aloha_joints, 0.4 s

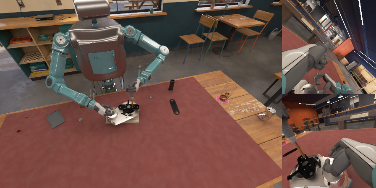R joints 38 28 -51 92 64 -31 39, 504 2 110, -15 80 -59, 98 20 2, 5, tips 18 32 107, 18 61 108, 6 44 74. L joints 48 57 -68 112 56 11 96, 484 84 285, 0 -100 6, -100 0 2, 0, tips 65 -95 79, 22 -34 66, 5 -32 63. Torso joints 314. Base. Camera 1103 17 850, -67 21 -71, 29 96 1
[0.837, 0.995, -1.184, 1.960, 0.984, 0.190, 1.668, 0.00, 0.065, -0.095, 0.079, 0.022, -0.034, 0.066, 0.005, -0.032, 0.063, 0.658, 0.497, -0.895, 1.603, 1.120, -0.539, 0.675, 0.05, 0.018, 0.032, 0.107, 0.018, 0.061, 0.108, 0.006, 0.044, 0.074, 0.314, 0.000, 0.000, 0.000]

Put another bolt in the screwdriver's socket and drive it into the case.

[0.839, 0.991, -1.183, 1.957, 0.983, 0.183, 1.665, 0.00, 0.064, -0.096, 0.079, 0.022, -0.036, 0.061, 0.006, -0.036, 0.056, 0.657, 0.497, -0.895, 1.604, 1.121, -0.539, 0.675, 0.05, 0.018, 0.033, 0.107, 0.018, 0.061, 0.108, 0.006, 0.044, 0.074, 0.314, 0.000, 0.000, 0.000]
